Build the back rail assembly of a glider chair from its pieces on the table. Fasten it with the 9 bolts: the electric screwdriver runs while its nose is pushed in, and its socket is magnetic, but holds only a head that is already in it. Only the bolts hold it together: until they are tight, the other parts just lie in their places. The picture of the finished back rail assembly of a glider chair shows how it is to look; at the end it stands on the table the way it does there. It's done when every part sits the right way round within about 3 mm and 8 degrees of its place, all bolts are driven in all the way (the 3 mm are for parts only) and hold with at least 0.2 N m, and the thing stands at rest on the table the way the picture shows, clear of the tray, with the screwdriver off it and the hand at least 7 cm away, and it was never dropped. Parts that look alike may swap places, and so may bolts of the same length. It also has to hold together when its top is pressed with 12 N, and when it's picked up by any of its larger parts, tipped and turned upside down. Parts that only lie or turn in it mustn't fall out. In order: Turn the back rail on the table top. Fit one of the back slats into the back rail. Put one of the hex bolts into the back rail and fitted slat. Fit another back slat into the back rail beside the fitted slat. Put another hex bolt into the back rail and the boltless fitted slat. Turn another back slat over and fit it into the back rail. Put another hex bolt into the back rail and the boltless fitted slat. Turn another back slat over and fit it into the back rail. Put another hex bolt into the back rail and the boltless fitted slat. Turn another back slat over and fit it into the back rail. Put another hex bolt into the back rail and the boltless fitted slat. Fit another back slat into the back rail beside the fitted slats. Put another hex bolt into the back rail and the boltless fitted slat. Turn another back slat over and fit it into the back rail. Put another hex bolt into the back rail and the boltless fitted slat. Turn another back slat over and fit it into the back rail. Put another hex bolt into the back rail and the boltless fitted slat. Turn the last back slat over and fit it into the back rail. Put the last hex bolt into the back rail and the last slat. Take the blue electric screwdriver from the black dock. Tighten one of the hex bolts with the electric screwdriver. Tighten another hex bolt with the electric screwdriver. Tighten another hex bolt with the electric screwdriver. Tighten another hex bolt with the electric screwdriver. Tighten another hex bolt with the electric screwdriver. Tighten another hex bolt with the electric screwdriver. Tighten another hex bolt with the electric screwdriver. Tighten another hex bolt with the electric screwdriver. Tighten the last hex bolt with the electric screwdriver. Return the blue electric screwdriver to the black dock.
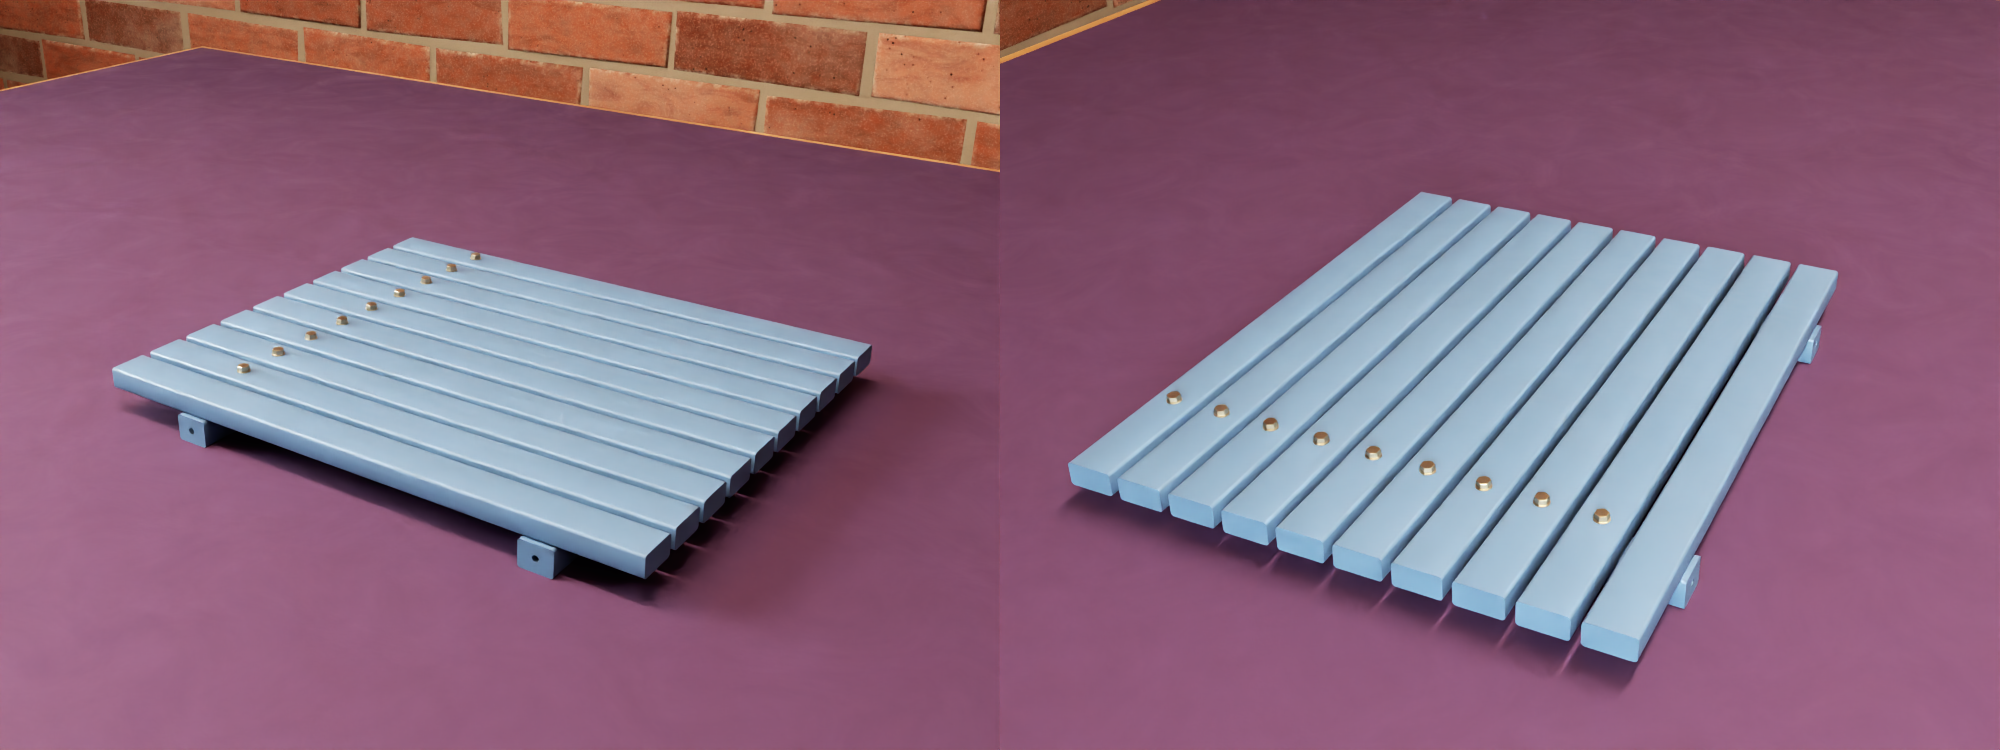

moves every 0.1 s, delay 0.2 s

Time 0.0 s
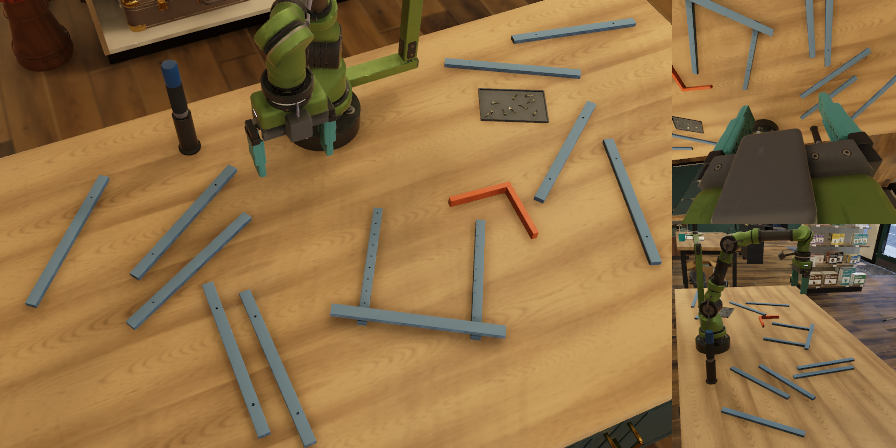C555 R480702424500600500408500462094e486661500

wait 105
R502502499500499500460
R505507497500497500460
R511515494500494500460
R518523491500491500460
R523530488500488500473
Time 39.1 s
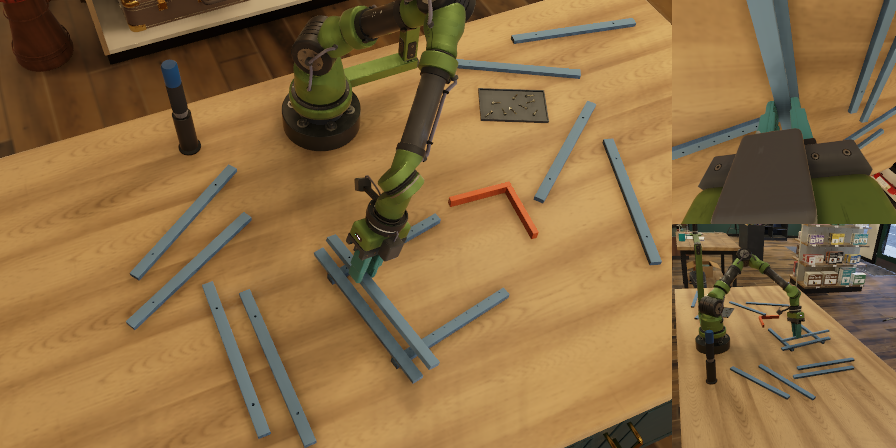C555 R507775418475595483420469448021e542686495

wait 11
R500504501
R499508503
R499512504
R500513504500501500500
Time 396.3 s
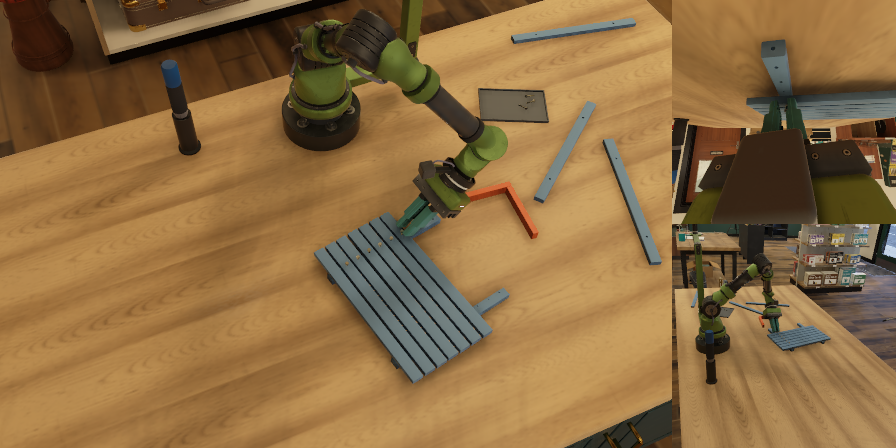C555 R528781447439574471555513417012e508684468

hold
hold
hold
hold
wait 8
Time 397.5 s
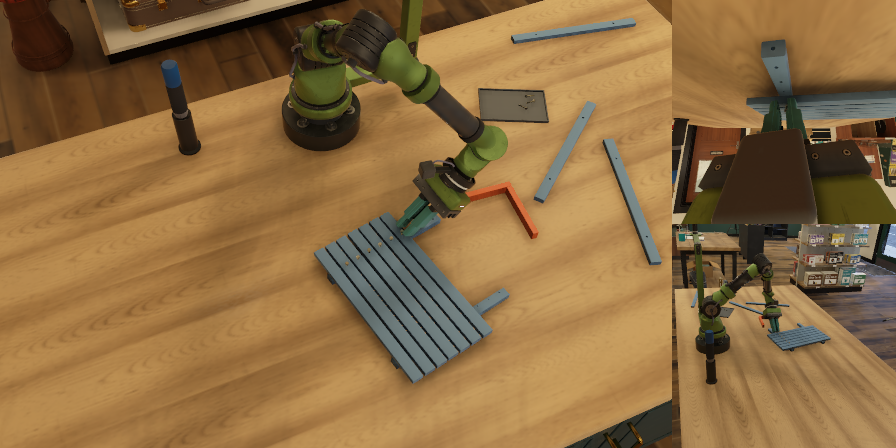C555 R528781447439574471555513417012e508684468

hold
hold
hold
hold
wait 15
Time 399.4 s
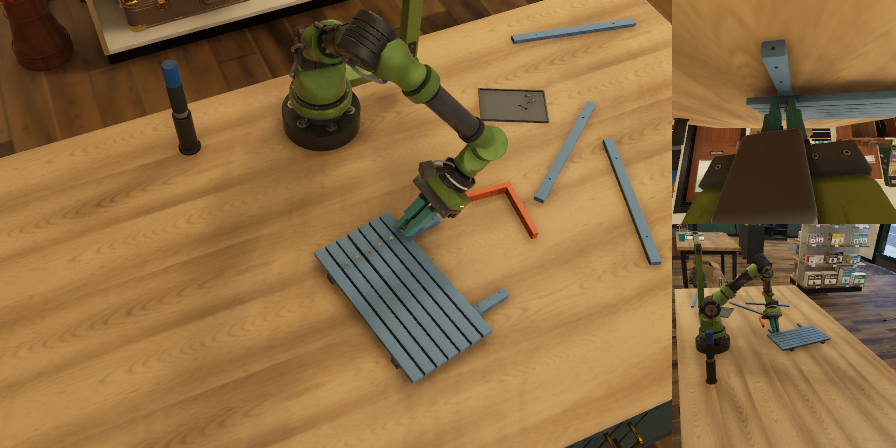C555 R528781447439574471555512417012e508684468

hold
hold
hold
hold
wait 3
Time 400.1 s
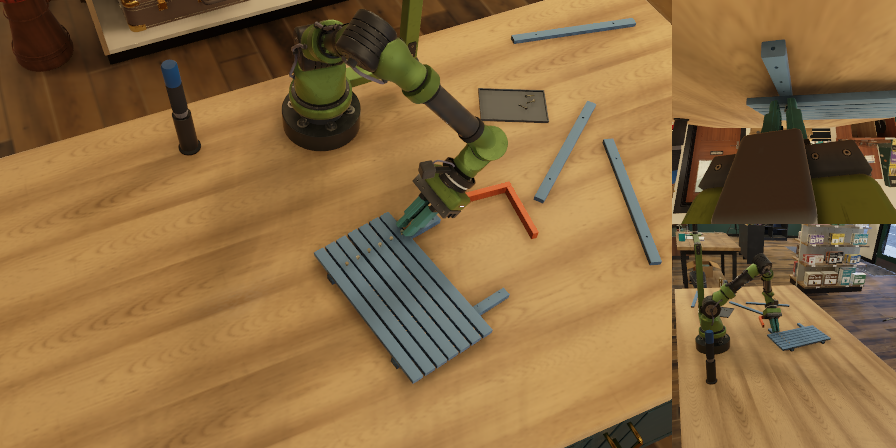C555 R528781447439574471555512417012e508684468

hold
hold
hold
hold
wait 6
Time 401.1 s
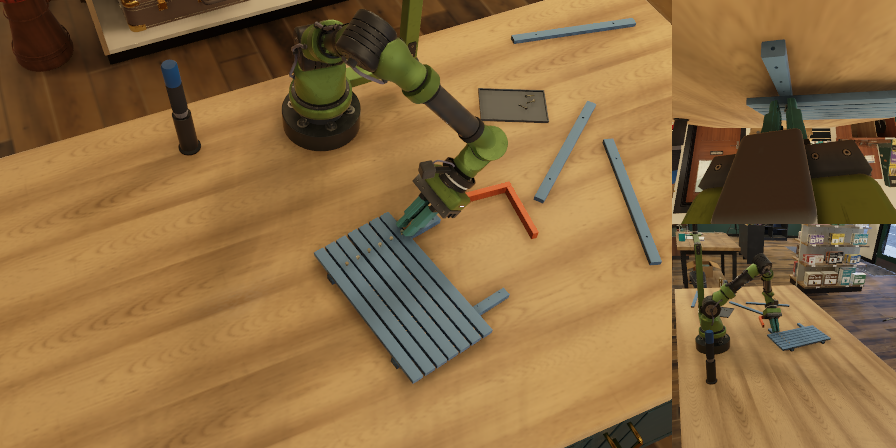C555 R528781447439574471555512417012e508684468

hold
hold
hold
hold
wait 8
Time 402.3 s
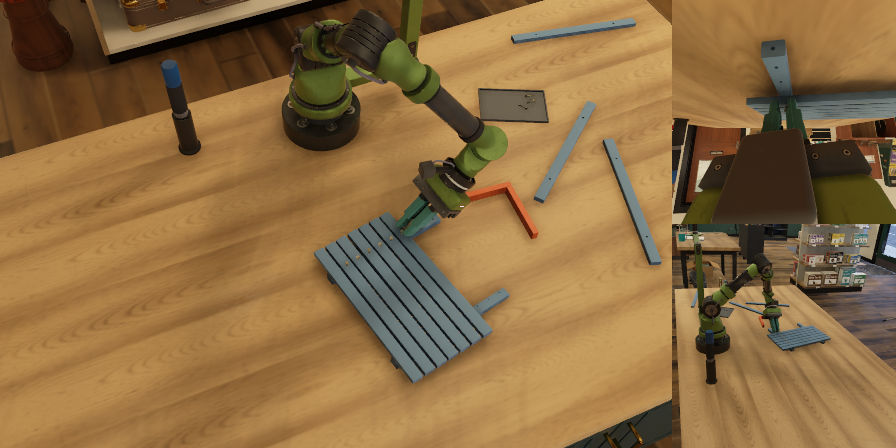C555 R528781447439574471555512417012e508684468

hold
hold
hold
hold
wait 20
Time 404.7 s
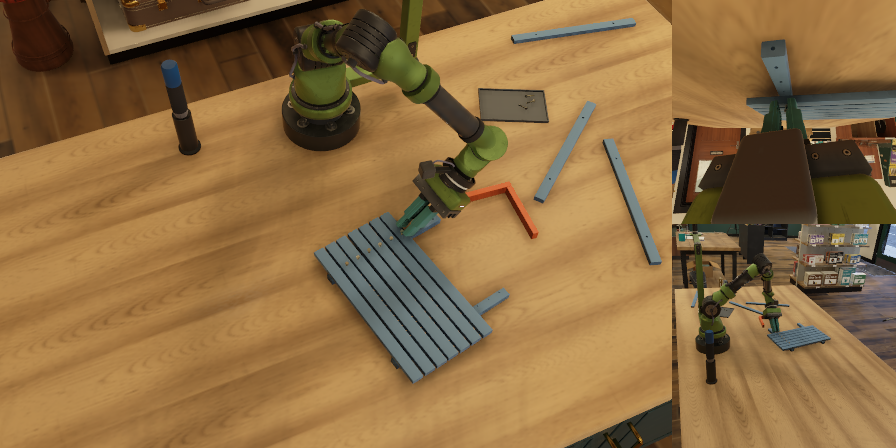C555 R528781447439574471555512417012e508684468

hold
hold
hold
hold
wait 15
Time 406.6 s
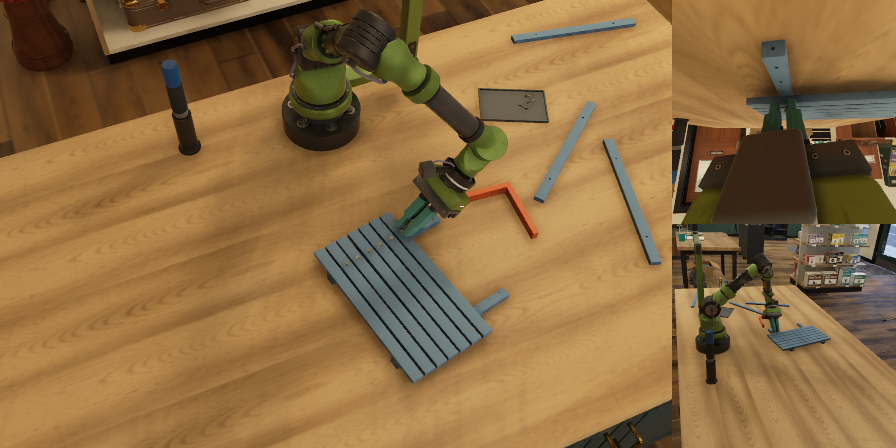C555 R528781447439574471555512417012e508684468

hold
hold
hold
hold
hold
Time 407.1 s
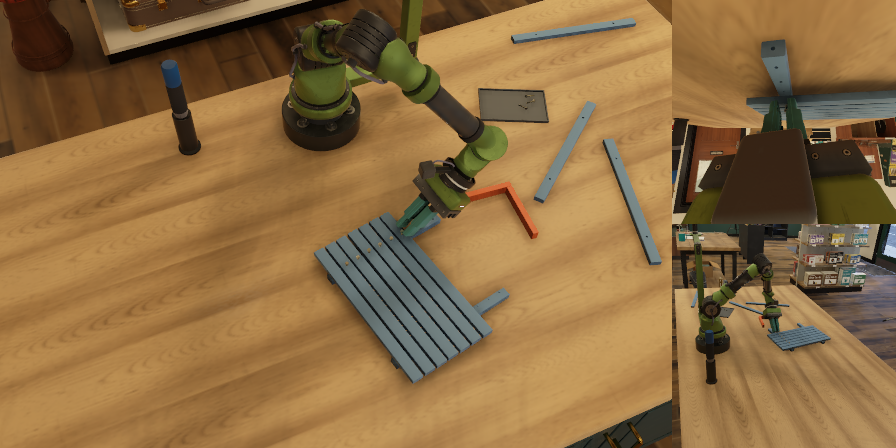C555 R528781447439574471555512417012e508684468

hold
hold
hold
hold
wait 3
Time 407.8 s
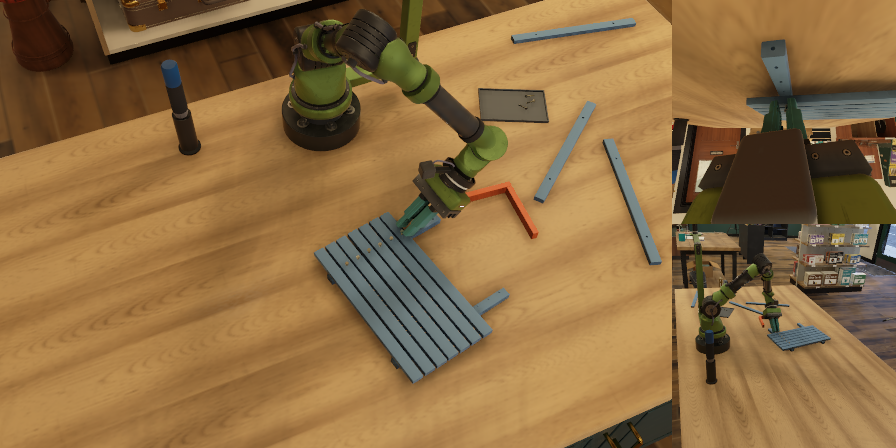C555 R528781447439574471555512417012e508684468

hold
hold
hold
hold
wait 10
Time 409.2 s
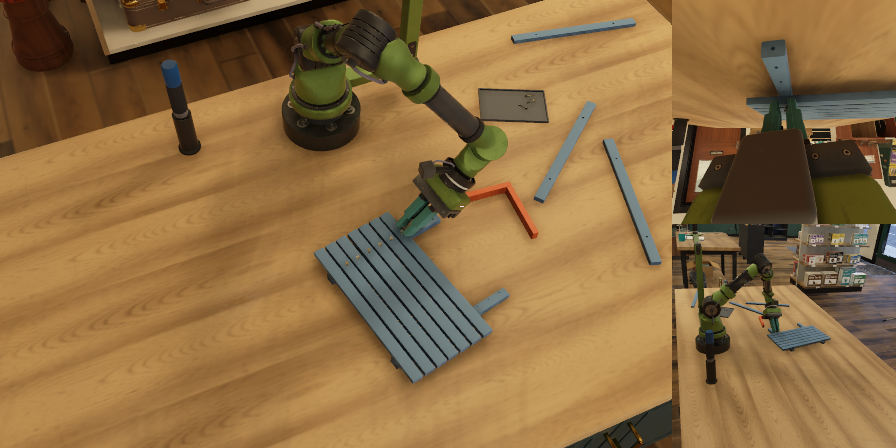C555 R528781447439574471555512417012e508684468

hold
hold
hold
hold
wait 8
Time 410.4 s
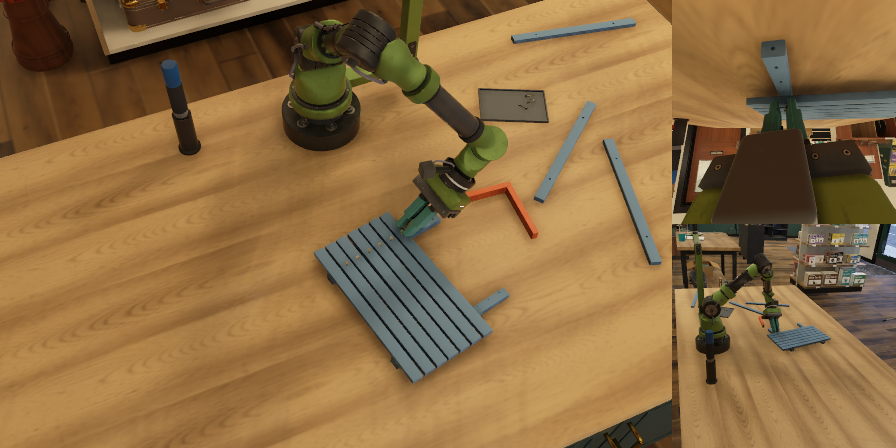C555 R528781447439574471555512417012e508684468

hold
hold
hold
hold
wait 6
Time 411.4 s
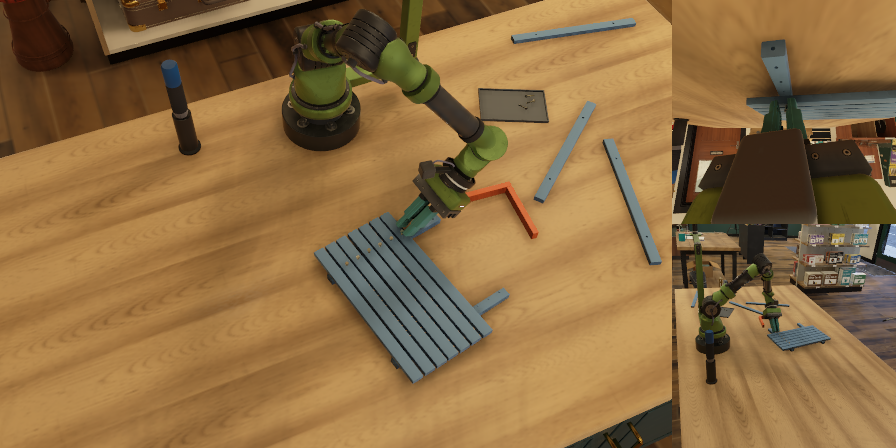C555 R528781447439574471555512417012e508684468

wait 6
R500498500
R500494501500500500526
R503489501500503500500e496496502
R506486501501507499500
R512485503502512497500
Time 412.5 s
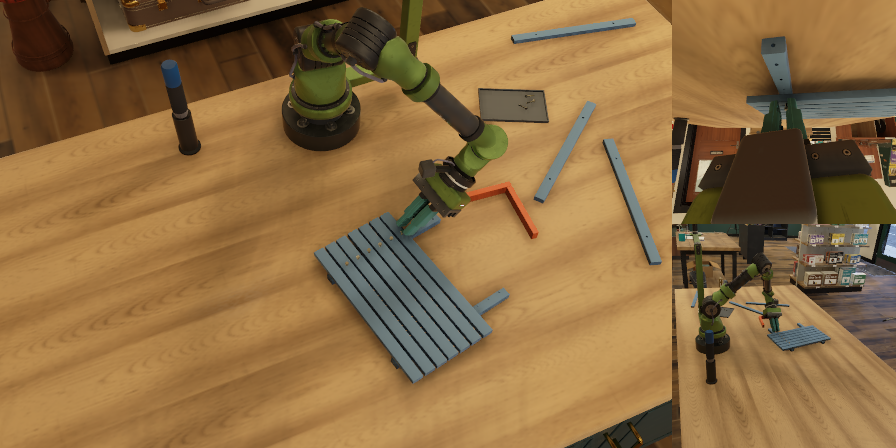C555 R528779447439574471554513417013e507683469

R517486506502519495500
R523490509502525493500
R527494510501529492500
R528496511500530492500e503513490
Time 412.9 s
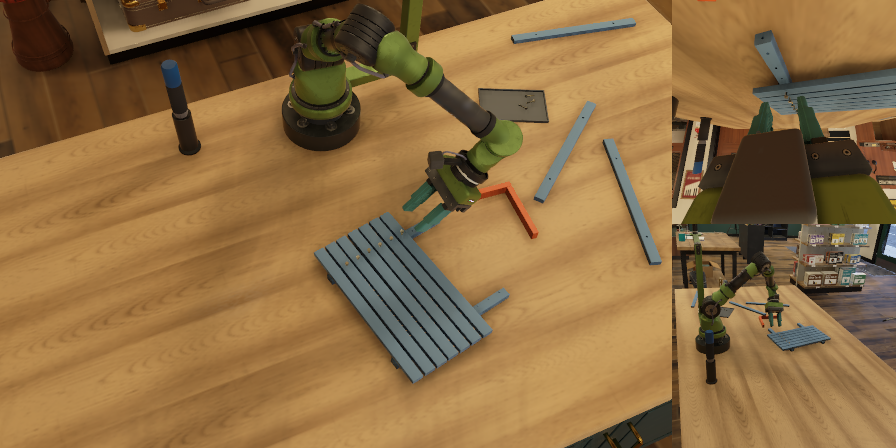C555 R534773449438578488534512407038e508683469

R529497510500531492500
R529498509499531491500
R529499510497531491500
R528500510496532492500
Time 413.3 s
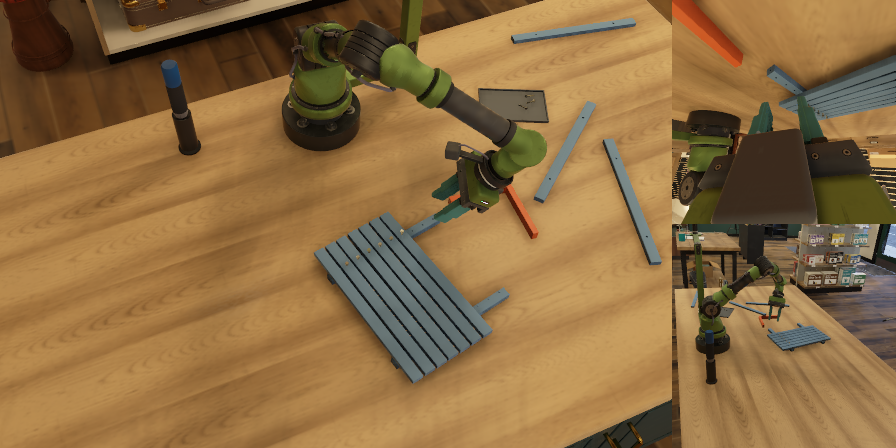C555 R547771453449585515489511401038e509688465

R528499510495532493500e493505494
R528499510494531493500
R528501510494531494500
R529501509493532495500
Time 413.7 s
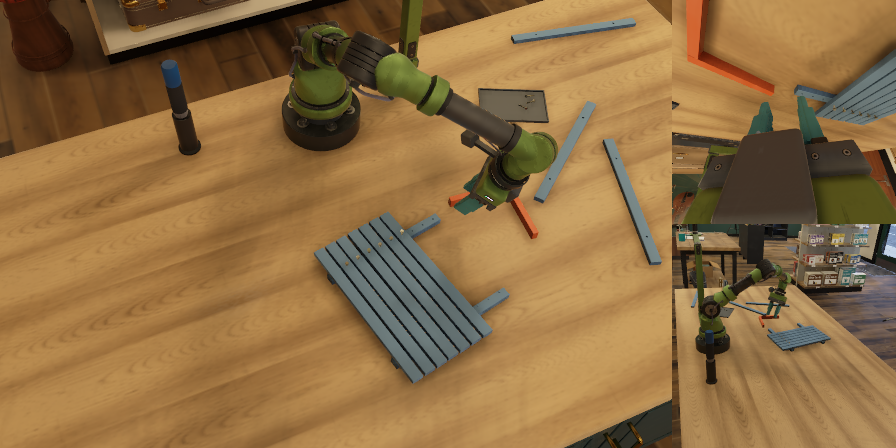C555 R560771458471591528445508417038e507690463

R530501509492533496500
R529501510492533497500
R528501510491533497500e504493507
R529501510491533499500
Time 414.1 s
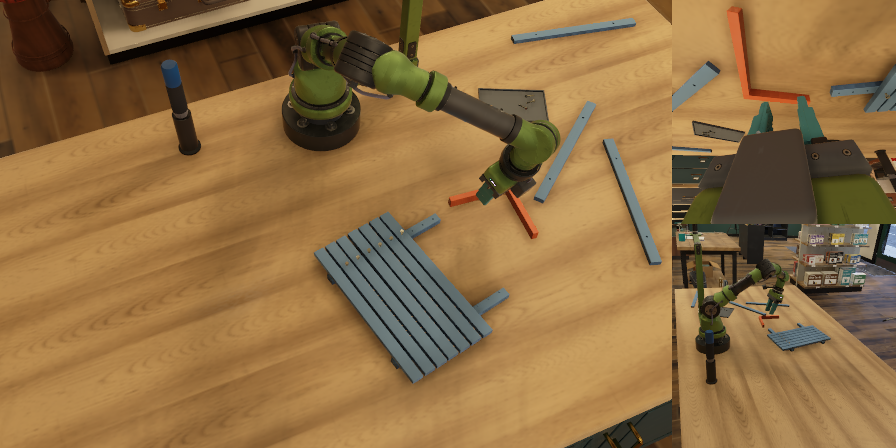C555 R573771462491596527412506452038e508688465

R529502510491533500500
R529503509491533501500
R529503510492533502500
R527505509493531503500e527501514
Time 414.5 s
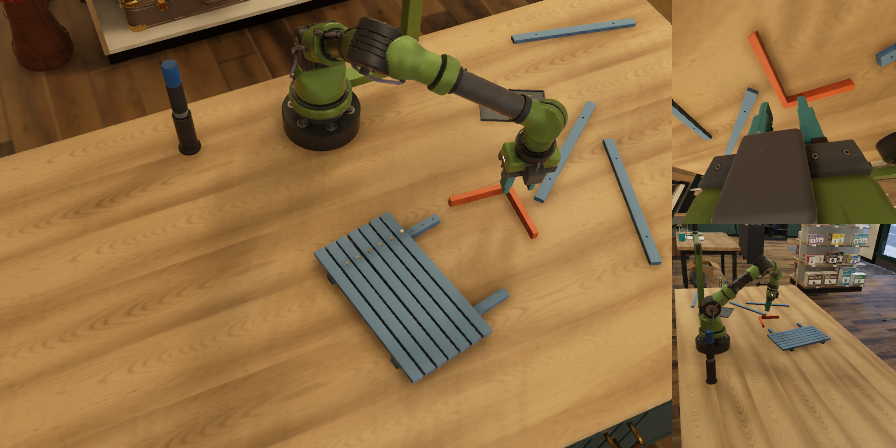C555 R586772467503599514400503500038e515685471

R523508508493527503500
R517511506495521503500
R512513504497514502500
R506512502498508501500
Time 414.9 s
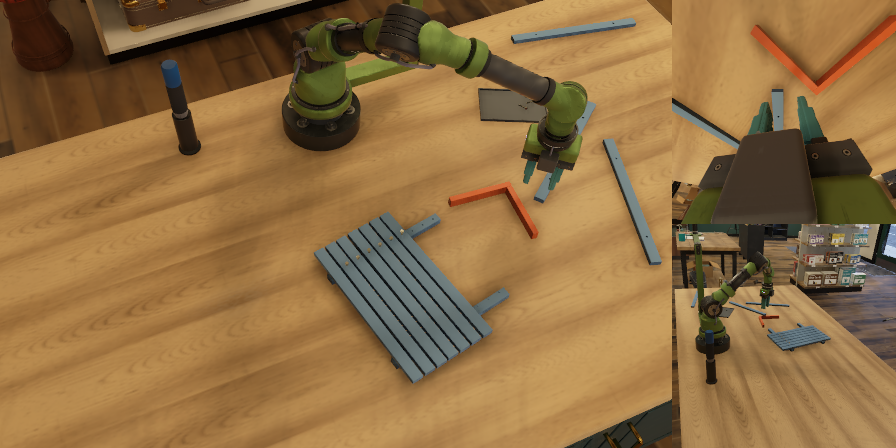C555 R597775471502600503409501542038e527687477

R502509500
R500506500
hold
hold
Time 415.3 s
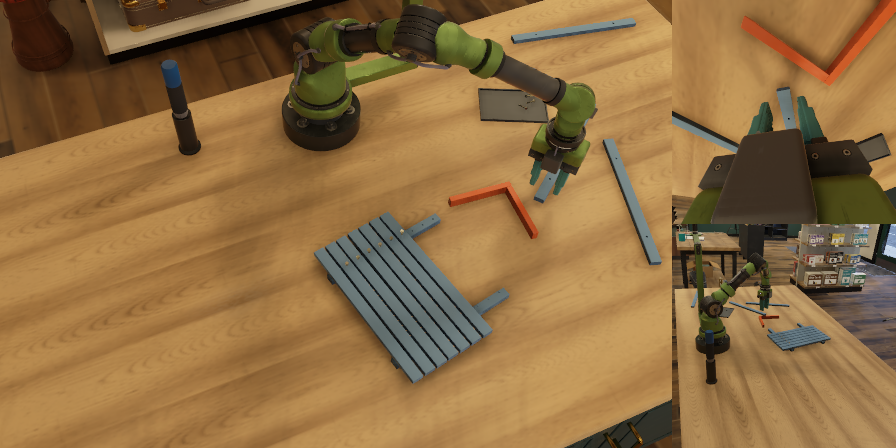C555 R600780471500600500414500552038e530689477

hold
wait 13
R500502500
R500506500
R500511500
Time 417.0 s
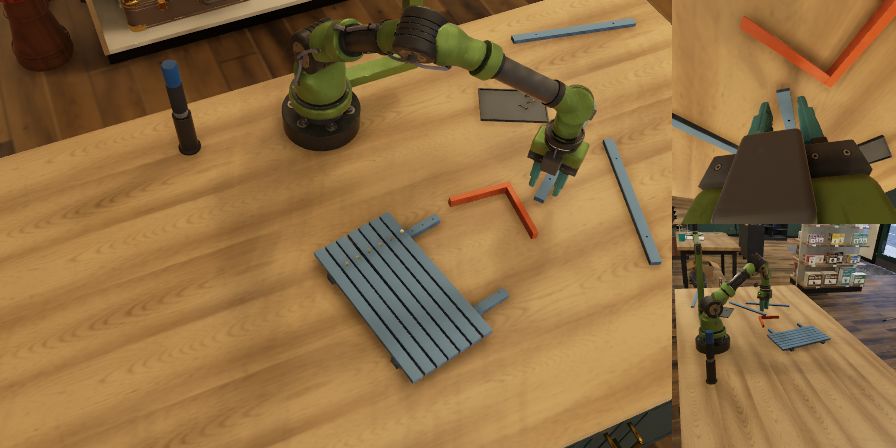C555 R600780471500600500414500552038e530689477

R499516500
R499517500
R499513500e502508494
R500507499500501500500
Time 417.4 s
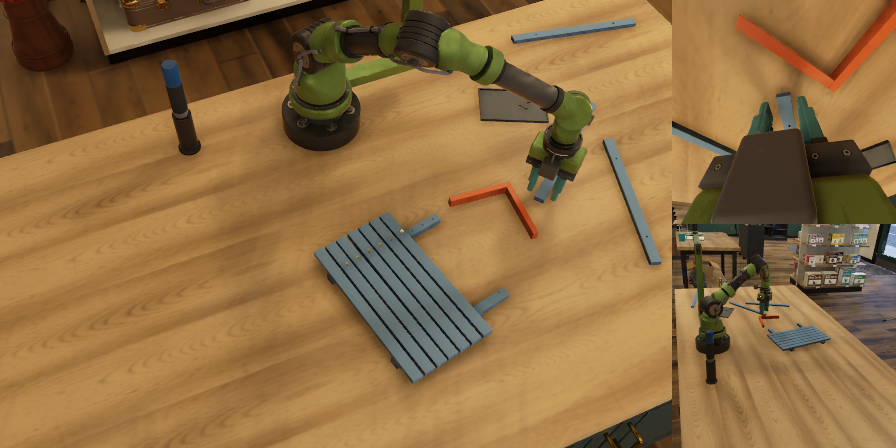C555 R599786471500600500414500552038e531691476

hold
hold
R500500500500500500497
hold
